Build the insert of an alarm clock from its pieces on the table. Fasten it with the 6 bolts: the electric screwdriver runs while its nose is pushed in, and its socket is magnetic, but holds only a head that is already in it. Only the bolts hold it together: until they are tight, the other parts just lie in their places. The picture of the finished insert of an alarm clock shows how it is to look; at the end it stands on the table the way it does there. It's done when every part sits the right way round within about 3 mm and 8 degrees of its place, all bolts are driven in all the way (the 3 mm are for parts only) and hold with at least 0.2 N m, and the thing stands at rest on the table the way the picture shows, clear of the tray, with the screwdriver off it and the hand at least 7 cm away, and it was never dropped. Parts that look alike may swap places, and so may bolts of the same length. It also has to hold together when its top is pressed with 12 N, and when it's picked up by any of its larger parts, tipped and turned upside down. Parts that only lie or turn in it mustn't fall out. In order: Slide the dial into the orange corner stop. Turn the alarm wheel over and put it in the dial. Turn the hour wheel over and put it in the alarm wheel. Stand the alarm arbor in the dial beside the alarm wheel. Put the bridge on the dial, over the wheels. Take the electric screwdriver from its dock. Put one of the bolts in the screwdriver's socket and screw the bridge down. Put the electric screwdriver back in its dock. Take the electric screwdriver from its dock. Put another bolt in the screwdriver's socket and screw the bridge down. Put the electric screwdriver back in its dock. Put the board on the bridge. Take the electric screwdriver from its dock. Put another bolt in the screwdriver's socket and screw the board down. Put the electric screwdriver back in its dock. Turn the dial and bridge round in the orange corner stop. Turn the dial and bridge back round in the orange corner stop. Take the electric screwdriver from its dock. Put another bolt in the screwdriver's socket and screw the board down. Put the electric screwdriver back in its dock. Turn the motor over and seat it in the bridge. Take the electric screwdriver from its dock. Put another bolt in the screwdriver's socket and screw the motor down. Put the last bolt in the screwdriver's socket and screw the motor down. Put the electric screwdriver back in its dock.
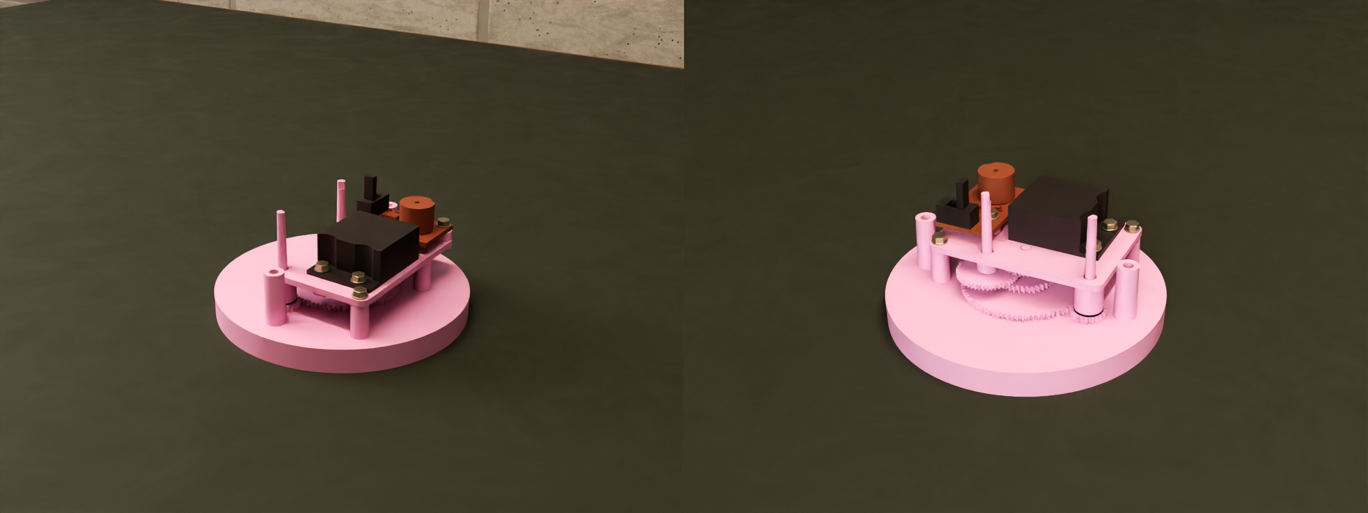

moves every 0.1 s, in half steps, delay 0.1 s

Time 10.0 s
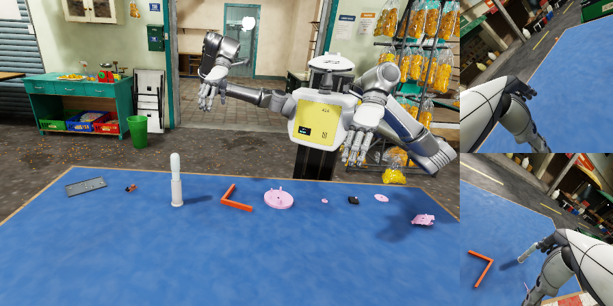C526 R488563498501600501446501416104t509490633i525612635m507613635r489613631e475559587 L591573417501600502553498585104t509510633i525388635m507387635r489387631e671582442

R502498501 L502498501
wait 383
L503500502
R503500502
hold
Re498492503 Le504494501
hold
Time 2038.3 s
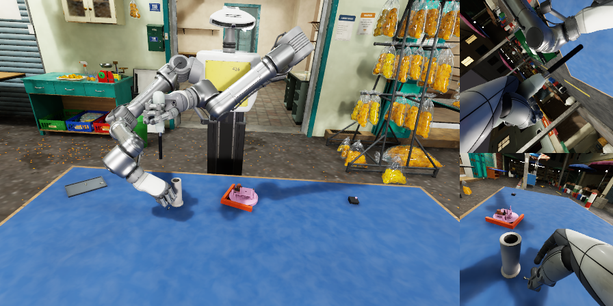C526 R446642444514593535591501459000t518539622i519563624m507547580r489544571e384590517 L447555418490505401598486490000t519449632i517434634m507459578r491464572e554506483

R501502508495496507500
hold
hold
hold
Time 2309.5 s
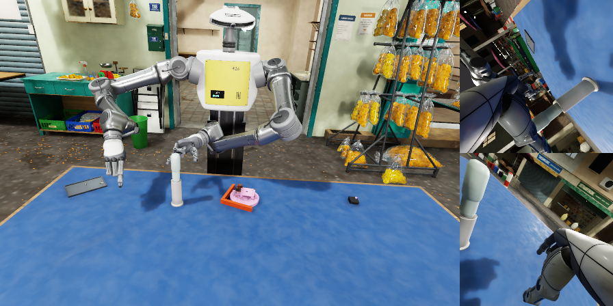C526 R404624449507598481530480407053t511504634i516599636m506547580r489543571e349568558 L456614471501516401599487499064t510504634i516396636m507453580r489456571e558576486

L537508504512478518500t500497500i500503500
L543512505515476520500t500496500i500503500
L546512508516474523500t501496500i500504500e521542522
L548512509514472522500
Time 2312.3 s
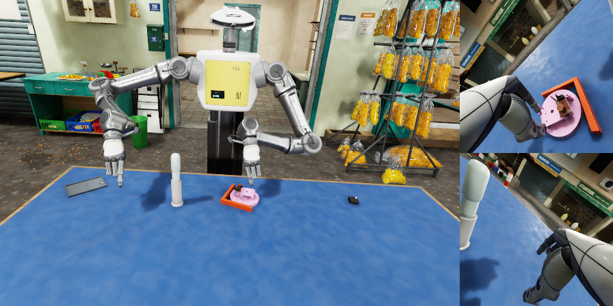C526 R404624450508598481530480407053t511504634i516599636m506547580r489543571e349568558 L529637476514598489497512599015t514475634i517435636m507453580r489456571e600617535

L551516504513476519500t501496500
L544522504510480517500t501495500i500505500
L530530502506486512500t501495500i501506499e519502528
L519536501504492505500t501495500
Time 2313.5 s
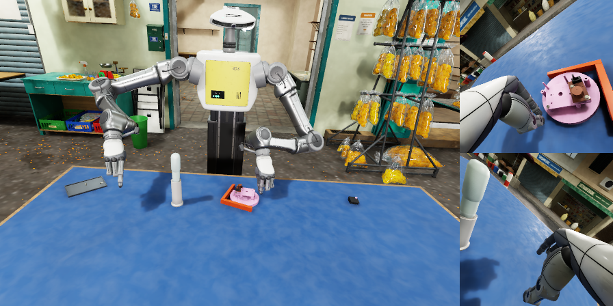C526 R404624449507598481530480407053t511504634i516599636m506547580r489543571e349568558 L540649477500600501477499597000t517460634i518445636m507453580r489456571e606619548

Lt501495500
L500502500t501494498i501507498
L500506500499500502500t501488495i502513495m500500497r500500497
L497508500t502483493i503518493
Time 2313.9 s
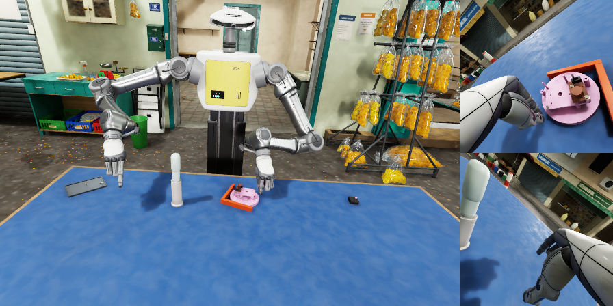C526 R404624449507598481530480407053t511504634i516599636m506547580r489543571e349568558 L540649476500600501477499597000t517457635i518444636m507453580r489456571e606619548

L494508501t502478491i504522490m500500496r500500497
L490506500502500501500t502479491m500500497r500500497
L490504500t502479491m500500497r500500497
L490502500t502479491m500500497r500500497
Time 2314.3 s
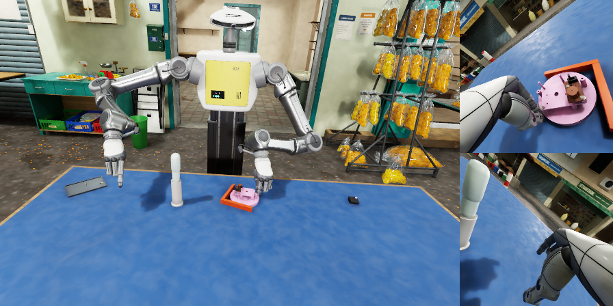C526 R404624450507598481530480407053t511504634i516599636m506547580r489543571e349568558 L538651476499600502477498597000t518455634i519447635m507453575r489456567e605620548

L493500500t502480492m500500497r500499497
L494502498t502480492m500500497r500499497
L497500500t502480492m500500497r500499497
Lt502480492m500500497
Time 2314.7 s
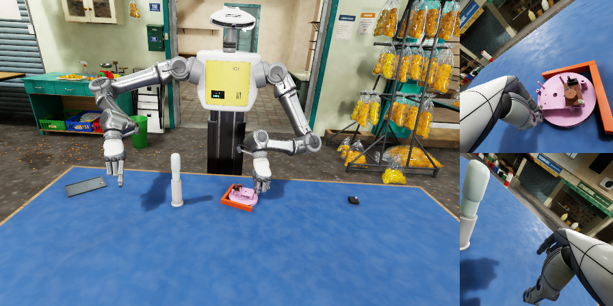C526 R404624450507598481530480407053t511504634i516599636m506547580r489543571e349568558 L537651476499600502477498597000t518455634i519448635m507453572r489455563e604621547

Lt502480492m500499497r500499498
L503494502t502480492
L505486503t502480492r499499499
L507474505t502480492m500499499e509490491
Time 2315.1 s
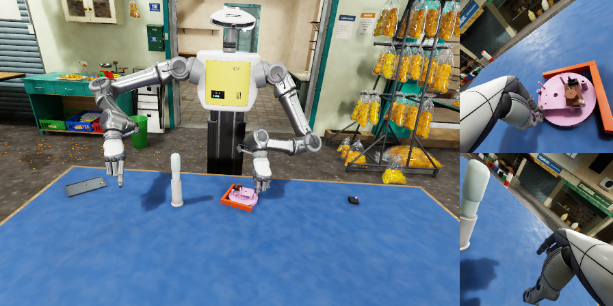C526 R404624449507598481530480407053t511504634i516599636m506547580r489543571e349568558 L537650476499600502477498597000t518455634i519448635m507452568r489454561e604620547

L507464505t502480492
L508462503t502480492r500499500
L508466503t502480492
L505478503t502480492
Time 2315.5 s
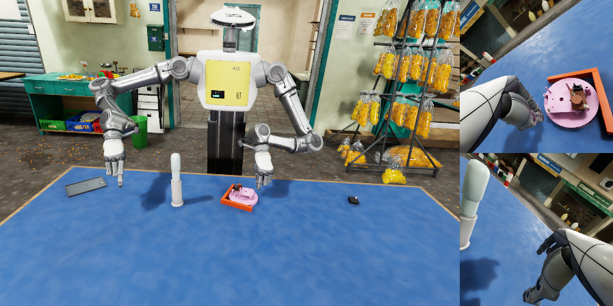C526 R404624450507598481530480407053t511504634i516599636m506547580r489543571e349568558 L538643477499600502478498597000t518455634i519448635m507451567r489453560e605619545

L502488504t502480492
Lt502480492
Lt502480492
Lt502480491
Lt502480491
Lt502480492
Lt502481492
Lt502481492
Lt502480492
Lt502480492
Lt502480492
Lt502480492
Lt502480492
Lt502480492
Lt502480492
Lt502480491
Lt502480491
Lt502480491
Lt502481492
Lt502481492
Lt502481492
Lt502481492
Lt502481492
Lt502481492
Lt502481492
Lt502481492
Lt502481492
Lt502481492
Lt502481492
Lt502481492
Lt502481492
Lt502481492
Lt502481492
Lt502481492
Lt502481492
Lt502481492
Lt502481492
Lt502481492
Lt502481492
Lt502481492
Lt502481492
Lt502481492
Lt502481492
Lt502481492
Lt502481492
Lt502481492
Lt502481492
Lt502481492
Lt502481492i502515493
Lt501485494i502511495m500501502
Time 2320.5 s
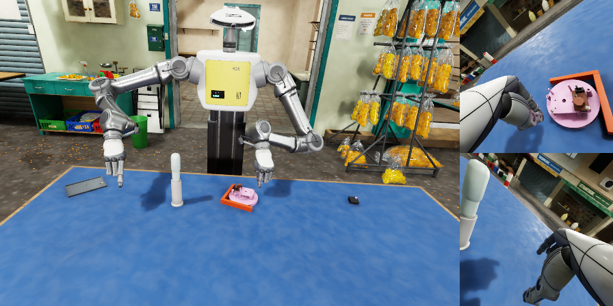C526 R404624449507598481530480407053t511504634i516599636m506547580r489543571e349568558 L538641477499600502477498597000t518454634i519448635m507451567r489453560e605618545

Lt497505501i499489503m500505517r500501501
Lt494528504i500466504m498485551r500502504
Lt492550502i503451502m499449563r501503507
Li506455497m500434546r501502508
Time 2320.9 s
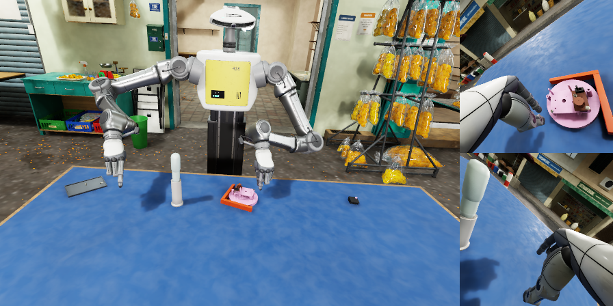C526 R404624449507598481530480407053t511504634i516599636m506547580r489543571e349568558 L538641477499600502477498597014t515469637i520427639m506451604r489455563e605618545

Lt495531496r500501507
Lt498515496i503485496m502478501
Lt499508498m501493500
hold
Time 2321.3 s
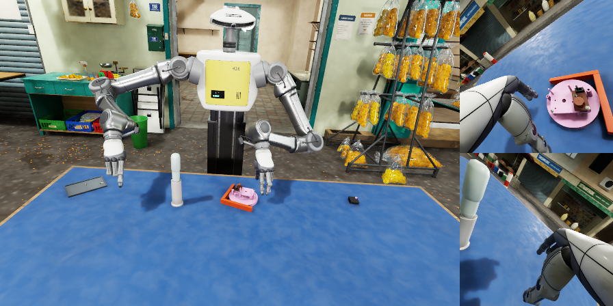C526 R404624449507598481530480407053t511504634i516599636m506547580r489543571e349568558 L538641477499600502477498597101t509508633i525394637m507390635r489456571e605618545

hold
hold
Lt500497501m500501500
L513500499t501494501i500499499m500504500
L528500498499502502500t501491501i500502499m500508500
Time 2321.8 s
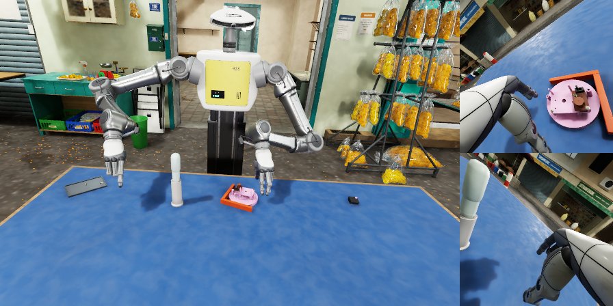C526 R404624449507598481530480407053t511504634i516599636m506547580r489543571e349568558 L538641477499600502477498597102t509509633i525393636m507388635r489456571e605618545

L553500498497506500500t502490500i500505499m500510500
L576498497497510500500t502491500i500505499m500511500e575458533
L594496498497510500500t501491500i500506499m500511500
L603496499497510500500t502491500i500508500m500511500
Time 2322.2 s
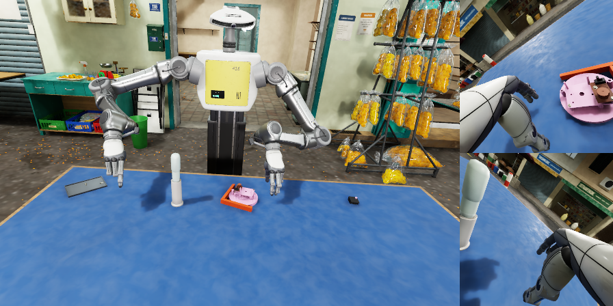C526 R404624450508598481530480407053t511504634i516599636m506547580r489543571e349568558 L551641476499600501483499598081t511497634i525399636m507401635r489456571e615613550

L604496497497512500500t502490500i500510500m500511500
L603498492498512499500t502491500i500511500m500505500e579420548
L601500488498512499500t500498500i500509500m500505500
L601500488497512500500t500498500i500503500m500504500
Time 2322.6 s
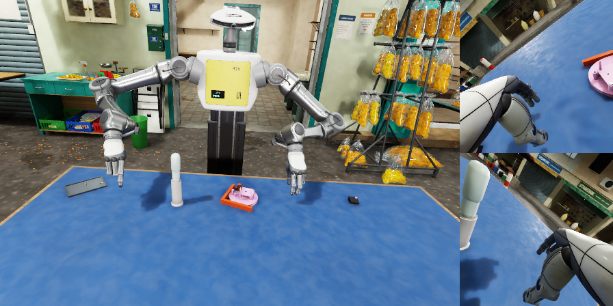C526 R404624450507598481530480407053t511504634i516599636m506547580r489543571e349568558 L573641474500600500491500600058t513485634i525412636m507412635r489456571e633598561

L602502493497510500500t500501500m500501500
L603502496497510500500t500493499i500503499m500503499r500500499
L603500496497512500500t501485498i500508499m500506499r500500497
L606496496497512500500t502478496i499512498m500511497e535416527
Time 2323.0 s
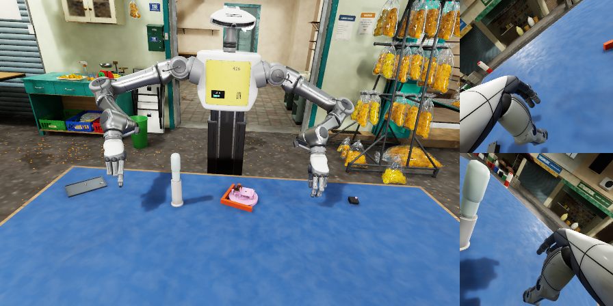C526 R404624450507598481530480407053t511504634i516599636m506547580r489543571e349568558 L595641472499600499500501600051t513482634i525415635m507415635r489456571e645581571

L608496500497510500500t499504501i500498501m500499501r500500501
L610496504498510499500i501494501
L608494502498512499500i501493501
L604496497497512500500t499505500
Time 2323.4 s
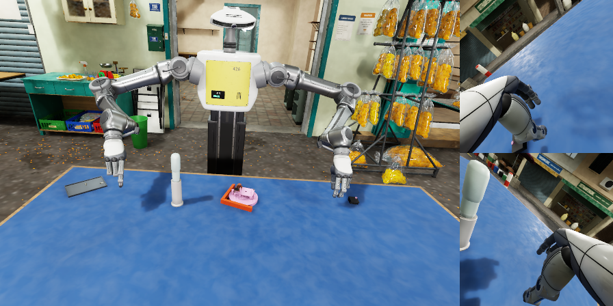C526 R404624449507598481530480407053t511504634i516599636m506547580r489543571e349568558 L619641472499600498509502600048t513481634i525416636m507417635r489456571e652563577

L588496496497508500500
L569496499498506499500
L543496501498504499500
L518498503
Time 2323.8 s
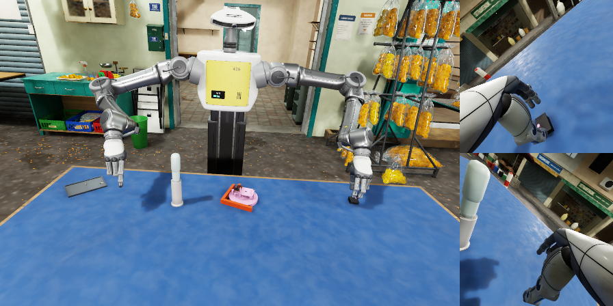C526 R404624449507598481530480407053t511504634i516599636m506547580r489543571e349568558 L636640471499600496516504599052t513483634i526415636m507416636r489456571e653549575

L505500503
hold
hold
hold
hold
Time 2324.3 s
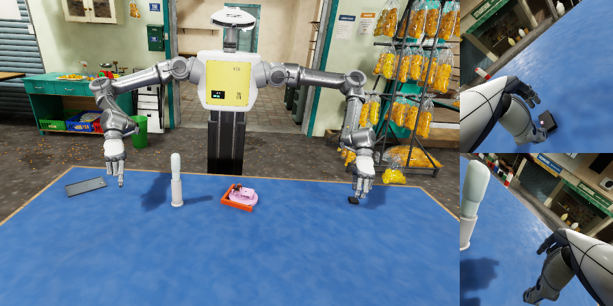C526 R404624449507598481530480407053t511504634i516599636m506547580r489543571e349568558 L638641471499600496516504599052t513483634i526415636m507416636r489456571e654548575

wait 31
L499502502
L497506500
L498516499501500498500
L498526499
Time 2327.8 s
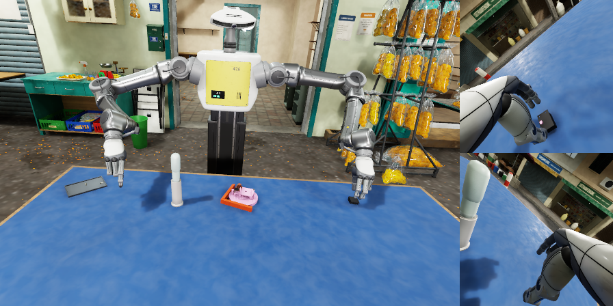C526 R404624449507598481530480407053t511504634i516599636m506547580r489543571e349568558 L637642471499600496516504599052t513483634i526415636m507416636r489456571e653549575

L497530500
L499526502
L499518502
L499512502
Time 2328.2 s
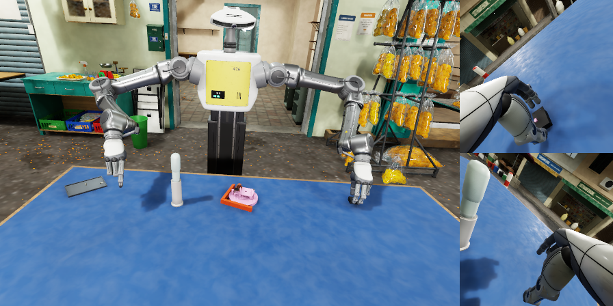C526 R404624449507598481530480407053t511504634i516599636m506547580r489543571e349568558 L637648471499600497516503599052t513483634i526415636m507416636r489456571e653555574

L499508502
hold
L500500500
hold
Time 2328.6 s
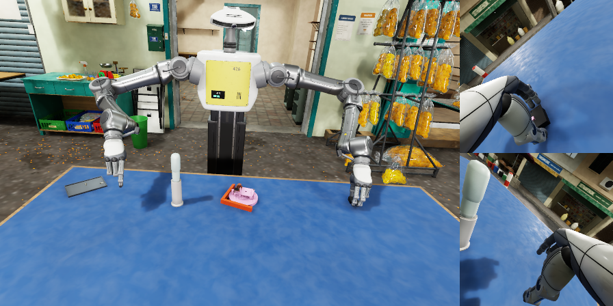C526 R404624449507598481530480407053t511504634i516599636m506547580r489543571e349568558 L637650470499600497516503599052t513483634i526415636m507416636r489456571e653557574

hold
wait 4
L500498503501498498500
hold
hold
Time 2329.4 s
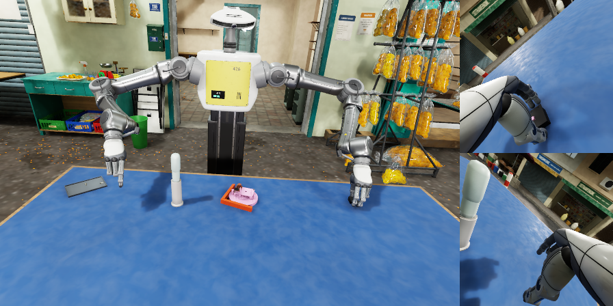C526 R404624449507598481530480407053t511504634i516599636m506547580r489543571e349568558 L638650470500600497515503599052t513483634i526415636m507416636r489456571e652557574

L499496502
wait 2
Lt500498500i500501500m500501500
Lt501495500i500505500m500505500
Lt501492500i500508500m500508500
Lt502490500i500510500m500510500
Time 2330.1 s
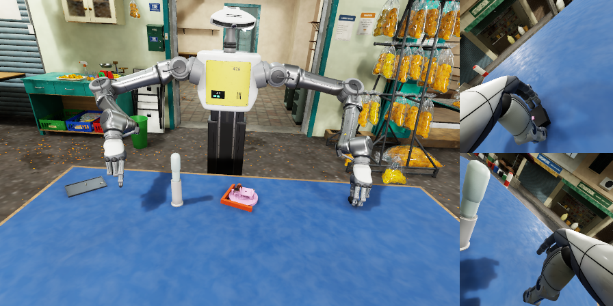C526 R404624449507598481530480407053t511504634i516599636m506547580r489543571e349568558 L638650470500600497515503599046t513480634i526418636m507419636r489456571e652557574

Lt502489500m500506500
Lt500500499i500501499m500501499
Lt500495498i499502499m500503498r500500499
Lt500493498i499503499r500500497
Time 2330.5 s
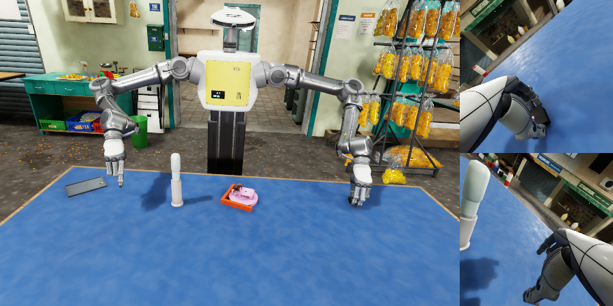C526 R404624450507598481530480407053t511504634i516599636m506547580r489543571e349568558 L638650470500600497515503599037t514477634i526423635m507423636r489456571e653557574

Lt500493499i500504499m500504499
Lt500496500i500503500r500500497
Lt500497500r500500497
Lt500496500i500502500m500503500r500500497
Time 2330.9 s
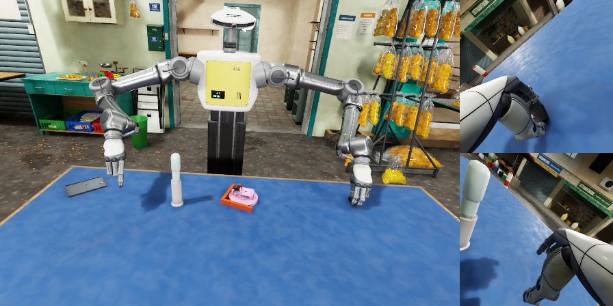C526 R404624449507598481530480407053t511504634i516599636m506547580r489543571e349568558 L638650470500600497515503599030t515473634i526426635m507426634r489456567e652557574

Lt500495499i500503500r500499497
Lt500494499m500504500r500499497
Lt500494499i499504500
Lt500494499i499504499r500499498
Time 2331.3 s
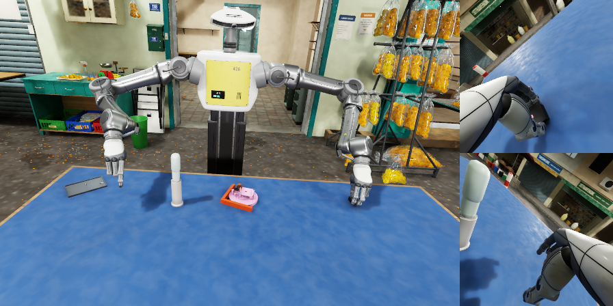C526 R404624449507598481530480407053t511504634i516599636m506547580r489543571e349568558 L637650470500600497515503599030t515472634i526427636m507427635r489455564e652557574

Lt500494499
Lt500493499
Lt500493499
Lt500493499
Lt500493499
Lt500493499
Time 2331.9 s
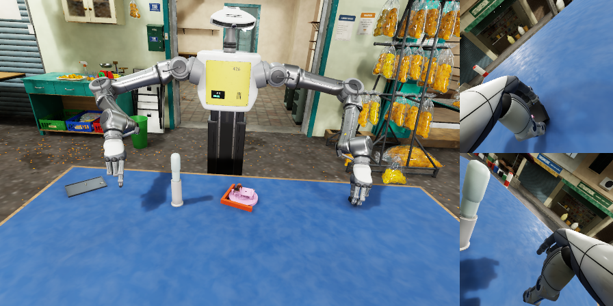C526 R404624449507598481530480407053t511504634i516599636m506547580r489543571e349568558 L637650470500600497515503599029t515473634i525427635m507427635r489454562e653557574

Lt500493499
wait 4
Li500503500
hold
Lt500493498
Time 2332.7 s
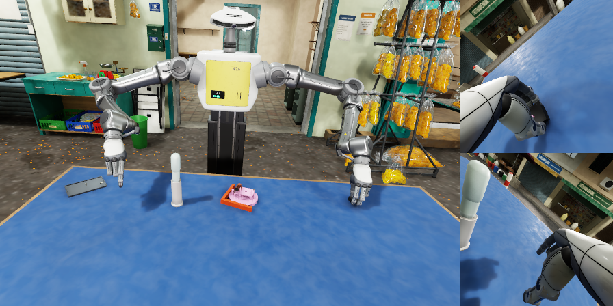C526 R404624449507598481530480407053t511504634i516599636m506547580r489543571e349568558 L637650470500600497515503599029t515472634i526427636m507427635r489454562e653557574

Lt500493498
Lt500494498
Lt500494499
hold
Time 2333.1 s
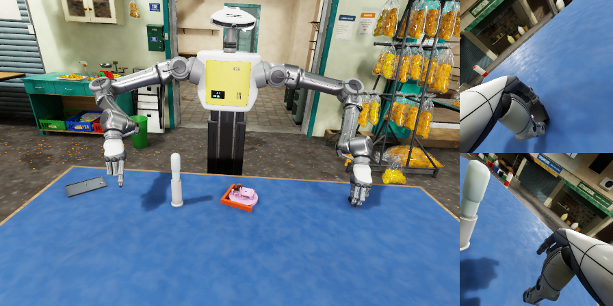C526 R404624449507598481530480407053t511504634i516599636m506547580r489543571e349568558 L637650470500600497515503599029t515473634i526427636m507427635r489454562e652557574

hold
Lt501493499
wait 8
Li499503499
hold
hold
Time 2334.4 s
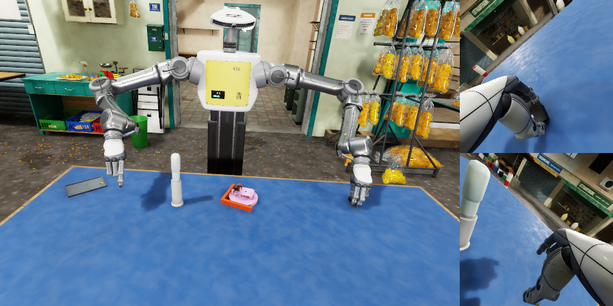C526 R404624449507598481530480407053t511504634i516599636m506547580r489543571e349568558 L637650470500600497515503599029t515472634i525427636m507427635r489454562e653557574

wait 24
Lm499504498
hold
Lm500504499
hold
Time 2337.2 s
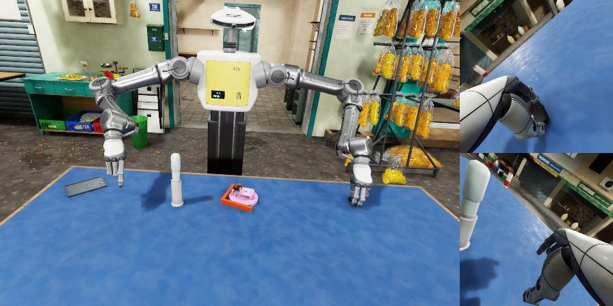C526 R404624449507598481530480407053t511504634i516599636m506547580r489543571e349568558 L637650470500600497515503599029t515473634i525427635m506427635r489454562e652557574

L500492503
L500482503
L499478502
L496484502
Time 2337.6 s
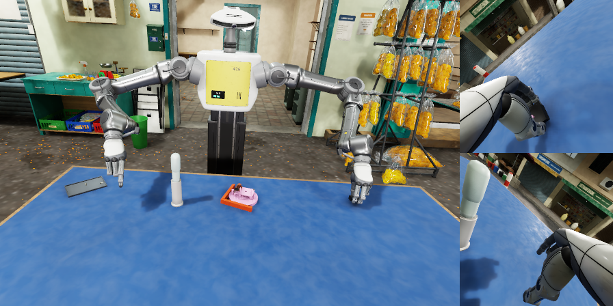C526 R404624449507598481530480407053t511504634i516599636m506547580r489543571e349568558 L638648470500600497515503599029t515473634i525427635m507427635r489454562e653556574

L499492502
L500496503
hold
hold
hold
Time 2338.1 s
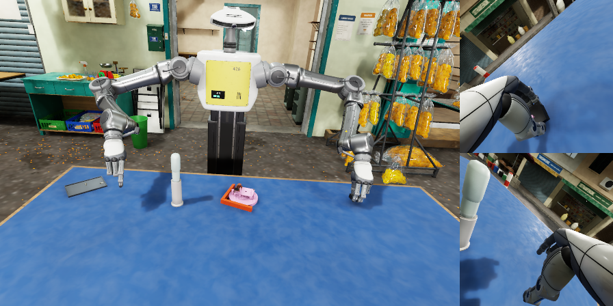C526 R404624449507598481530480407053t511504634i516599636m506547580r489543571e349568558 L638646471500600497515503599029t515473634i525427635m507427635r489454562e653554574

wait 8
Li500502500
hold
Lt501493498
Lt501493498
Lt501493498i500503499
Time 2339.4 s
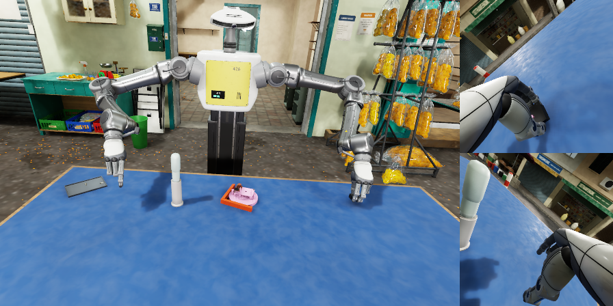C526 R404624449507598481530480407053t511504634i516599636m506547580r489543571e349568558 L638646471500600497515503599029t515472634i525427636m507427635r489454562e653554574

hold
Lt501493499
Lt501493499
Lt501493499
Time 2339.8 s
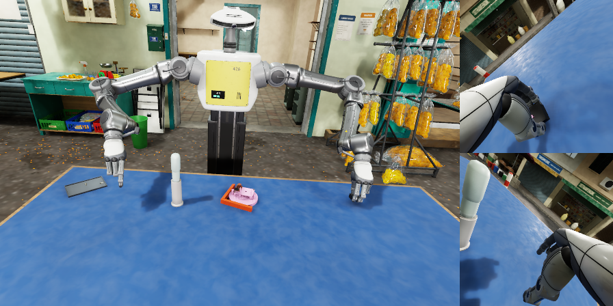C526 R404624449507598481530480407053t511504634i516599636m506547580r489543571e349568558 L638646471500600497515503599029t515473634i526427635m507427635r489454562e653554574

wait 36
Lm500504498
hold
hold
hold
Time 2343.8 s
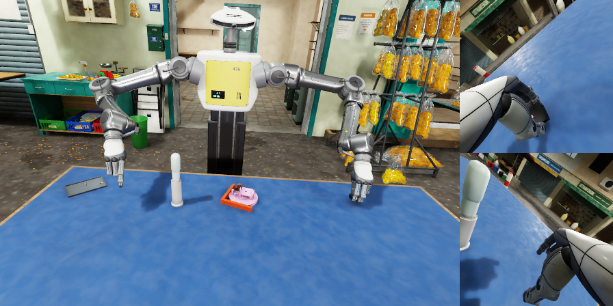C526 R404624449507598481530480407053t511504634i516599636m506547580r489543571e349568558 L638646471500600497515503599029t515473634i526427635m507427635r489454562e653554574

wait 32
Lm500503499
hold
hold
hold
hold
hold
hold
hold
hold
hold
hold
hold
hold
hold
Lt502493498
hold
hold
Lt502493499
